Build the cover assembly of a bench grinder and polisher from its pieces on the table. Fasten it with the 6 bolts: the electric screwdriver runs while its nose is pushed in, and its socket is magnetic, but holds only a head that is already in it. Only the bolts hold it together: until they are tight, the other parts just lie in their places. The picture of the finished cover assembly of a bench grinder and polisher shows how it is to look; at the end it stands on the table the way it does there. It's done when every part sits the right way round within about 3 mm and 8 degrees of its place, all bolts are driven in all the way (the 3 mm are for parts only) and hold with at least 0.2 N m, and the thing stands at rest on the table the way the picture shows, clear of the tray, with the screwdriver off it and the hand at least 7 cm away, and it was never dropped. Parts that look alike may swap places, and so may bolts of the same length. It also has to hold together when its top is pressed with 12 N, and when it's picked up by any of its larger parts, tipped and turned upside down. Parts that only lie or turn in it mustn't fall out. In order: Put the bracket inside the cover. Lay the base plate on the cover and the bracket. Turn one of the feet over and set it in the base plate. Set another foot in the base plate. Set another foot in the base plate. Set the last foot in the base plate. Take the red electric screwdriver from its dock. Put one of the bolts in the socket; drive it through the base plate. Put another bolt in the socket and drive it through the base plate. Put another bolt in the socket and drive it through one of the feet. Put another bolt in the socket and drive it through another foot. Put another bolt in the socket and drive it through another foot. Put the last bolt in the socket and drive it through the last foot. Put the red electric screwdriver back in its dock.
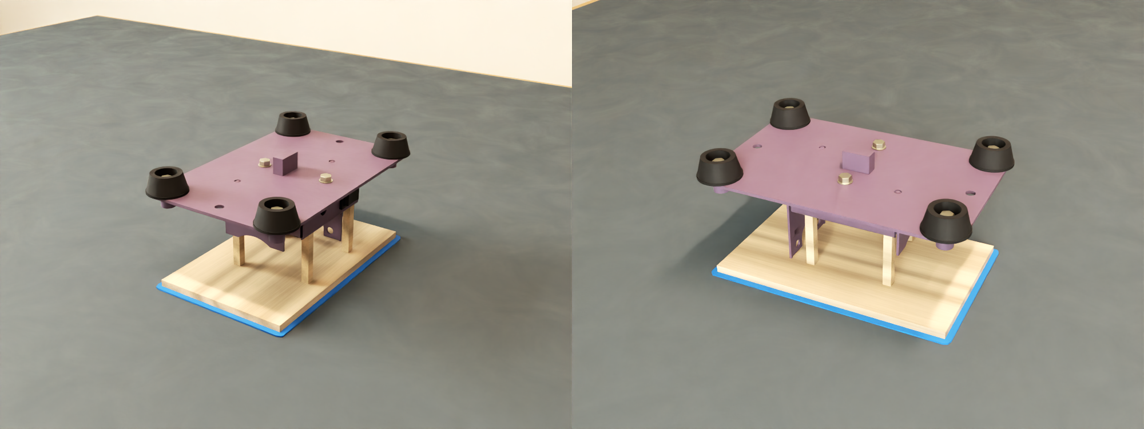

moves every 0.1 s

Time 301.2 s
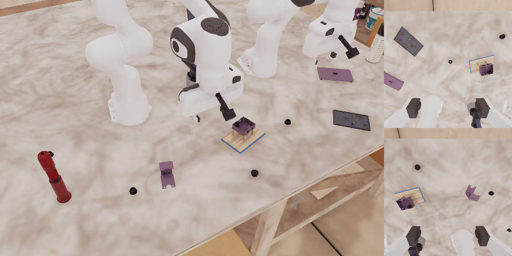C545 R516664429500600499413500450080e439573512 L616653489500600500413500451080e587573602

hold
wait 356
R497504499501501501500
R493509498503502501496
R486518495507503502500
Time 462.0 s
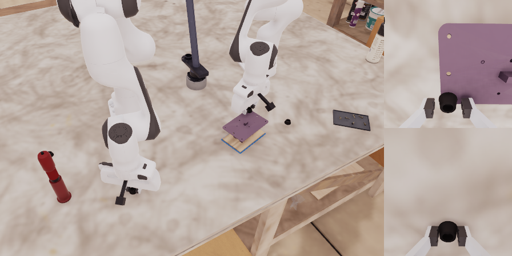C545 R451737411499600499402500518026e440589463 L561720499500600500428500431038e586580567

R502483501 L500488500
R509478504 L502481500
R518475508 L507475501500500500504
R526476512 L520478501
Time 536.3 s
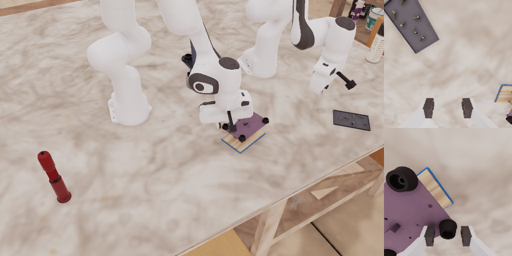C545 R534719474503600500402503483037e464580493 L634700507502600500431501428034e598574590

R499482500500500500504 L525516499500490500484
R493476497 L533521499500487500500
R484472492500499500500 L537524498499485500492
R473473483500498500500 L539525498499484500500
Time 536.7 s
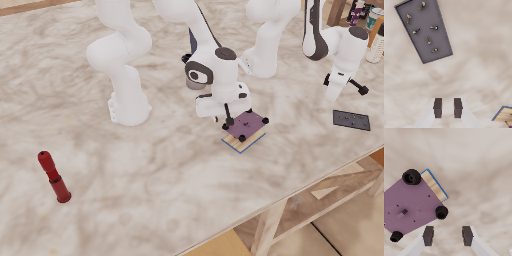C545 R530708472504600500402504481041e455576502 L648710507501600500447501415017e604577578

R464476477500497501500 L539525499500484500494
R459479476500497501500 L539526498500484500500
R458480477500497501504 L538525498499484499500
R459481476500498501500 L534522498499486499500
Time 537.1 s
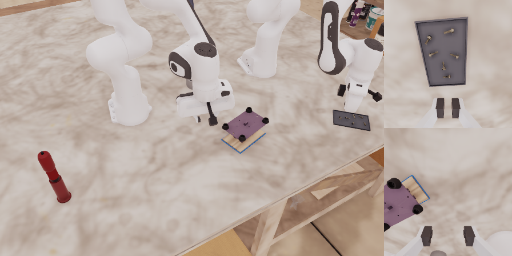C545 R512699461504600500403504476045e442573515 L665721506500600500469501405011e612584565

R460481474499498501503 L528518498500489499500
R460481474499498501500 L519513498500492499500
R459481475500497501500 L511507499499495500500
R459481476500497501500 L505502500
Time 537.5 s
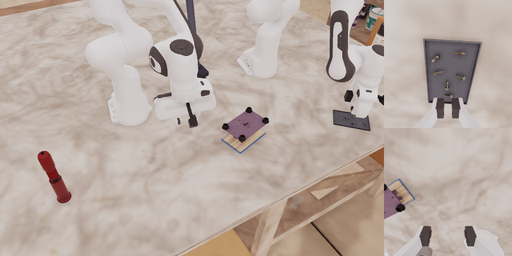C545 R495690450504600500404504472048e431574524 L673726506500600500479500402011e617589559

R459480477500498501505
R459480477500498502500
R459481476500498502500
R459481476500498501500
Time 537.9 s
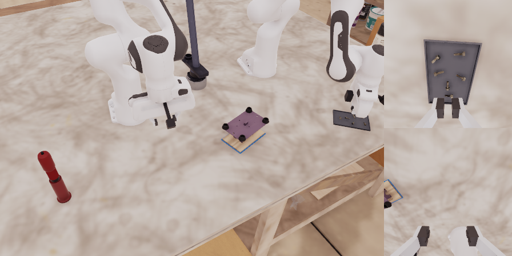C545 R478682440503600500405503468053e425576532 L673726506500600500479500402011e618589559

R458479476499497501504
R458479474499497501500
R459480473500498501500
R459481474500498502500
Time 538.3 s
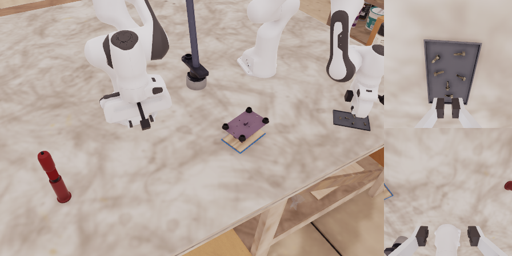C545 R460673429503600500407503464057e424577534 L673726506500600500479500402011e618589559

R459481476500498502500
R457482477500498501500
R455485478499497501500
R455490479499497501500
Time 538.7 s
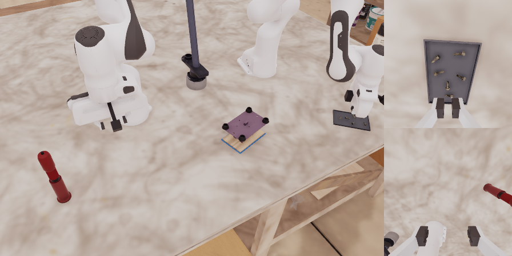C545 R442666419503600499409502459057e424576532 L673726506500600500479500402011e617589559

R455495480500498501500
R453500482500498502500
R453504484500498502500
R451507486500498501500
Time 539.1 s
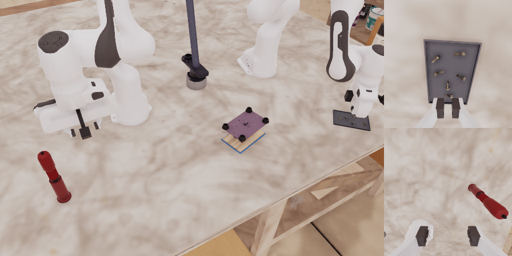C545 R422666412502600500410502456057e424575526 L673726506500600500479500402011e617589559

R449509486500497501500
R448510487499497501500
R450510488499498501500
R455508489499498501500
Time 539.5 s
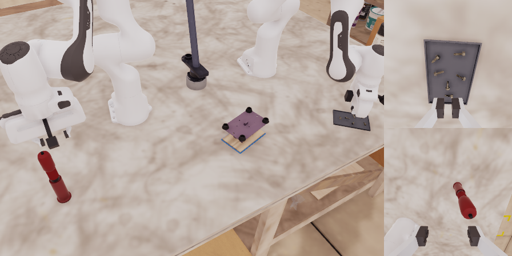C545 R401669406502600499412501452057e424574516 L673726506500600500479500402011e617589559

R463507491
R474505495500499502500
R484504497
R492502498
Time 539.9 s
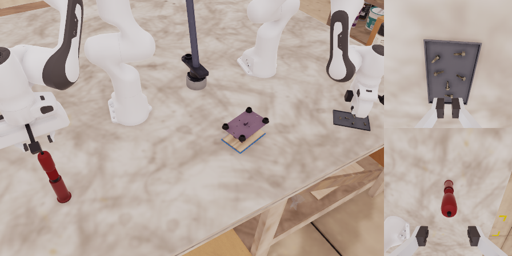C545 R392671404501600500413500450057e424574510 L673726506500600500479500402011e617589559

hold
hold
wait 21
R500501500
R500503500
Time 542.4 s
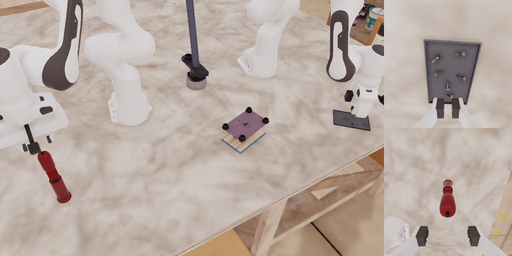C545 R391672404500600499413500450057e424574509 L673726506500600500479500402011e617589559

R500508500
R500515501
R500519501
R500520500
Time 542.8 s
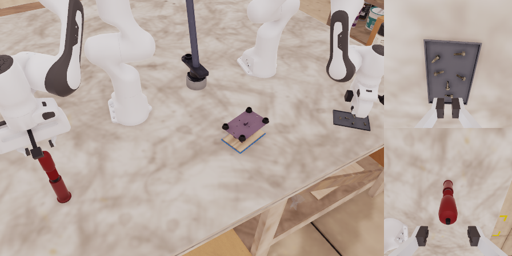C545 R391677404500600500413500450057e425574506 L673726506500600500479500402011e617589559

R500519500
R500516500
R500513500
R500512500
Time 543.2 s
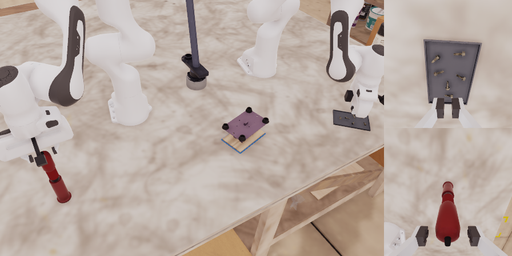C545 R391684404500600500413500450057e425574501 L673726506500600500479500402011e617589559

R500511500
R500510500
R500508500
R500506501
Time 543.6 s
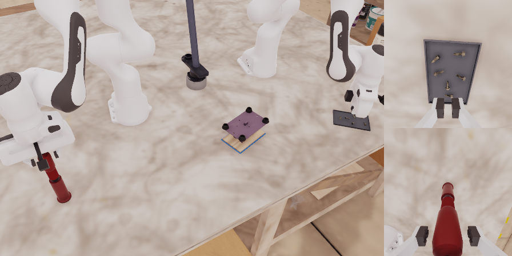C545 R391689404500600500413500450057e426574498 L673726506500600500479500402011e617589559

R500503500
hold
R500500500500500500460
R500500500500500500460
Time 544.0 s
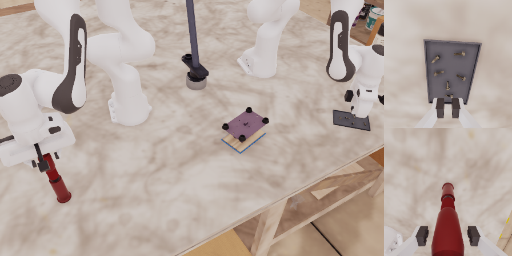C545 R391690404500600500413500450057e426575497 L673726506500600500479500402011e617589559

R500500500500500500460
R500499500500500500460
R500499500500500500490
R500499500500500500490
R500499500500500500490
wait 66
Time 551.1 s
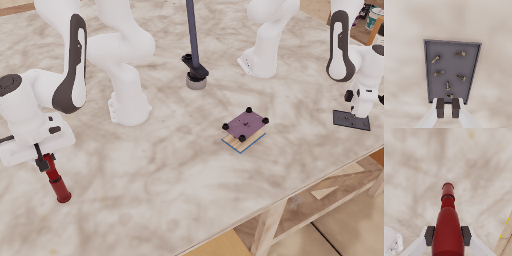C545 R391690404500600499413500450037e426575497 L673726506500600500479500402011e617589559

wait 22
L500502500
L500505500
L500509500
L499513500500501499500
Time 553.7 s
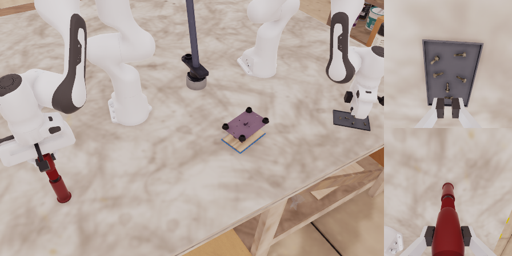C545 R391690404500600499413500450037e426575497 L673728506500600500479500402011e618590557

L499516501
L500517501
L501515501
L500512500
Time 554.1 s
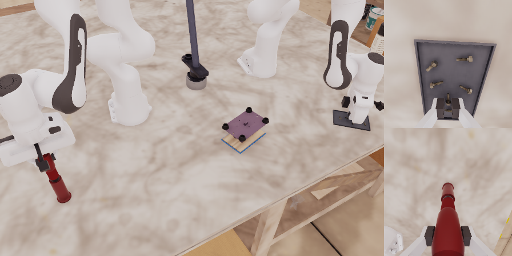C545 R391690404500600499413500450037e426575497 L672735506501600500478500402011e621594554

L500507499
L500505500
hold
L500502501
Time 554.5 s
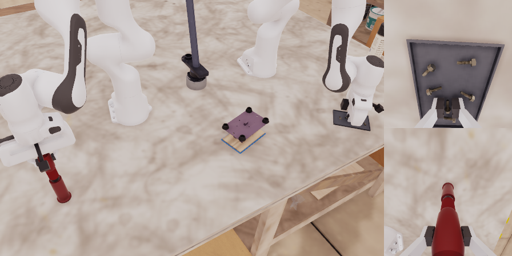C545 R391690404500600499413500450037e426575497 L672737506501600500478500402011e622596552

hold
L499501500500500500489
L500500500
L500500500
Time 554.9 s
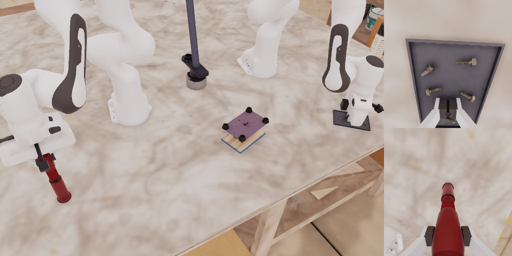C545 R391690404500600499413500450037e426575497 L672737506501600500478500402003e622596552

hold
hold
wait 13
R500498500 L500498500
R500495500 L500495500
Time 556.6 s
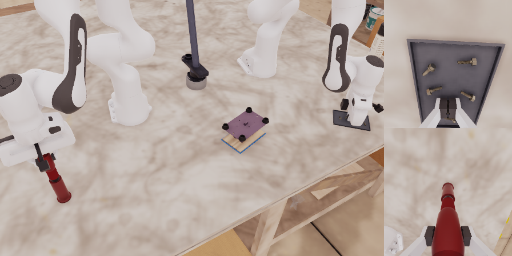C545 R391689404500600499413500450037e426575497 L672737506501600500478500402003e622595552

R499490500 L500490500
R499484500 L500486500
R500477500 L496484500500499502500
R500470499 L490484499499498505500
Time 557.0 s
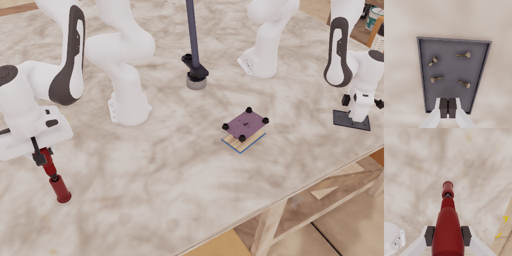C545 R391682404500600499413500450037e425574502 L671731506499600500479499402003e620592556

R500463500 L482487499497496509500
R500458500 L476491498496494513500
R501457500 L473492498495493515500
R501458501 L471492497495493516500
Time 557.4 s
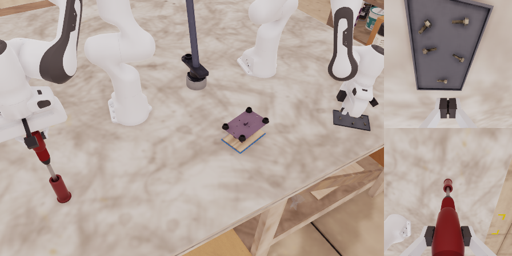C545 R391664404500600499413500451037e424574512 L661726505481598492489489401003e619588562

R512467505 L470493497495493517500
R529480511 L470493497496493517500
R542491516 L471493498496493517500
R547496520 L471493498497493517500
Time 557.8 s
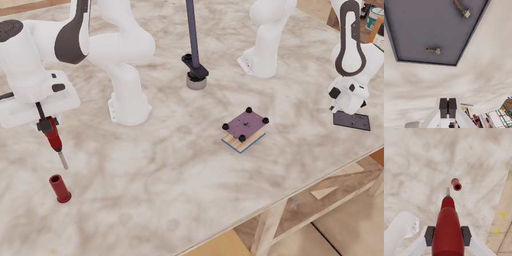C545 R404657410500600499413499451037e423575523 L648723504460590482504482402003e619586566

R547498521 L471493498497494517500
R547499521 L471493497497494517500
R547498521 L470494497497494517500
R546497521 L471494497498494518500
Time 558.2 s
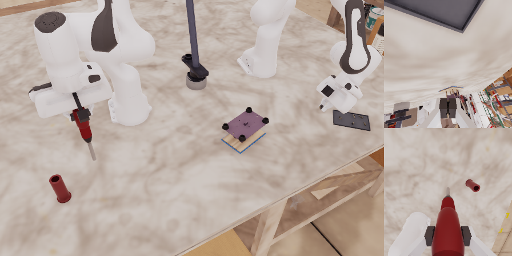C545 R425656419500600499413499451037e423578536 L635721503441577474517480404003e619585568

R547497520e502507521 L471493497498495518500
R548498520 L471493497498495518500
R547499521 L470493498498495518500
R546499522 L471494498499496518500
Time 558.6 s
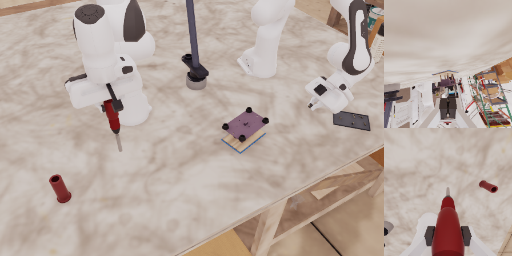C545 R445656429500600499413499451037e423581544 L622717501426559467530484406003e621585568

R547498521 L471493498499496518500
R548497520 L471493499499496518500
R549498521 L471492499499497518500
R549498521 L471493498500497519500
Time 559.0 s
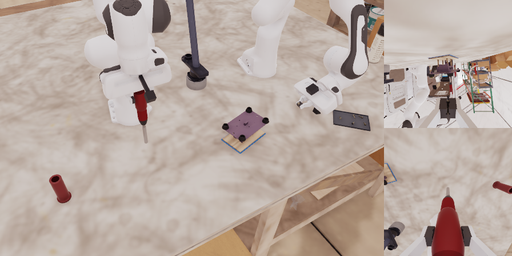C545 R465656438499600499413499451037e421583548 L609714500415537462538492408003e624587566

R548498521 L474493498500497517500
R548498521 L478495499499498515500
R548498521 L485496499499498511500
R549497521 L490498500500499507500
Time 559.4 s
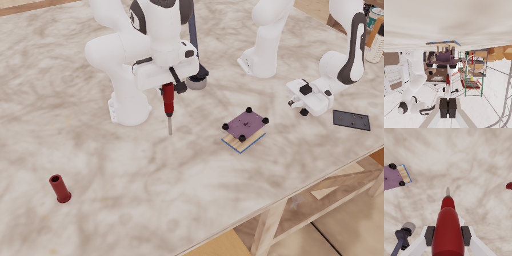C545 R486655448500600499413499451037e420583547 L601712499411520459542499409003e627591563

R548497521 L495498500
R548498520 L498500500500500501500
R548498520 L500500500
R549498520
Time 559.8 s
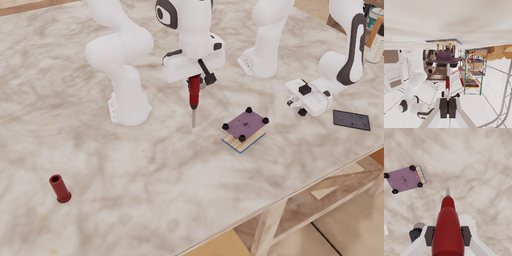C545 R506655457500600499413499451037e423580542 L600712500411519459542500409003e628591563

R549497520
R549498521
R548498521
R548498521
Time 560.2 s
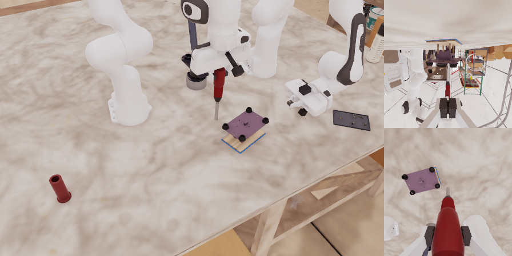C545 R527654466500600499413499451037e430577535 L600712500411519459542499409003e628591563

R549498522
R549498522
R549498522
R550498522
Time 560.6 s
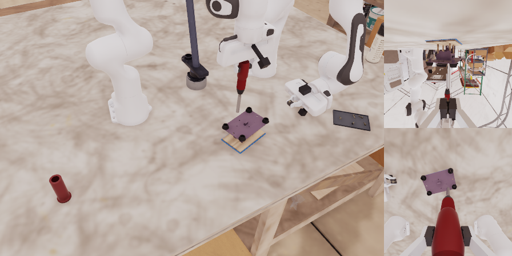C545 R547654477500600499413499451037e439574525 L600712500411519459542499409003e628591563

R550498522
R550498521
R550498520
R549499520
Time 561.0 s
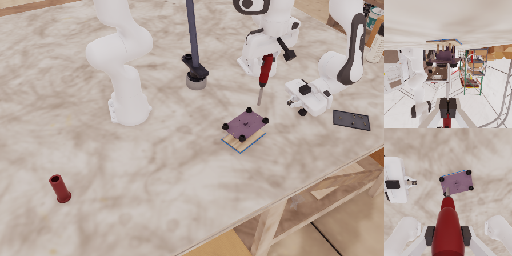C545 R566653485500600498413499451037e452575512 L600712500411519459542499409003e628591563

R548499520
R549499520
R549499520
R549499520
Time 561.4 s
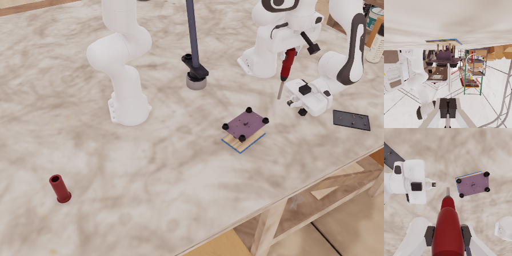C545 R589653495500600499413499451037e468581497 L600712500411519459542499409003e628591563

R541500517
R529504512
R517505506501500499500
R506506502
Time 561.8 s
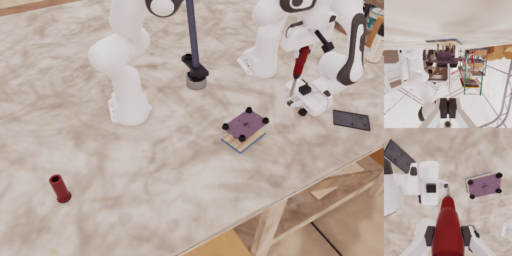C545 R600654500500600500413500451037e481589492 L600712500411519459542499409003e628591563

R501503500
hold
hold
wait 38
R500500500
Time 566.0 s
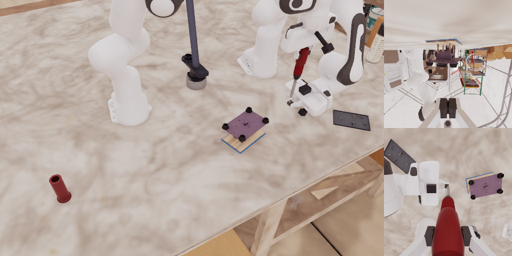C545 R600655500501600500413500451037e481590492 L600712500411519459542499409003e628591563

R500501500
R500504500
R500507500
R500509500
